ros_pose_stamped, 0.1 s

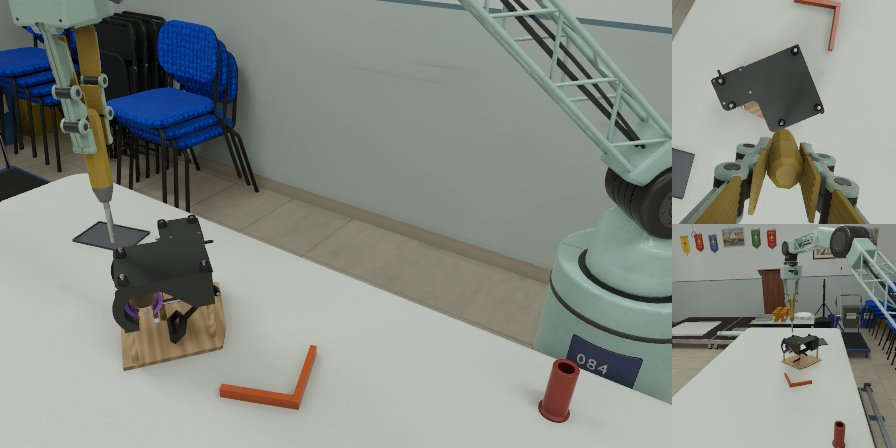R 621 -748 1151, 1 2 -100, 92 39 2, 31. Base. Camera 1096 10 1461, -73 -47 -49, -55 83 2
pose: {position: {x: 0.6212, y: -0.7475, z: 1.1511}, orientation: {x: -0.550, y: -0.835, z: -0.014, w: 0.000}}
gripper: {position: 0.0315}
base: {forward: 0.0000, left: 0.0000, turn_left: 0.000}

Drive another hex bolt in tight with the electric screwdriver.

pose: {position: {x: 0.6199, y: -0.7436, z: 1.1491}, orientation: {x: -0.550, y: -0.835, z: -0.014, w: 0.000}}
gripper: {position: 0.0000}
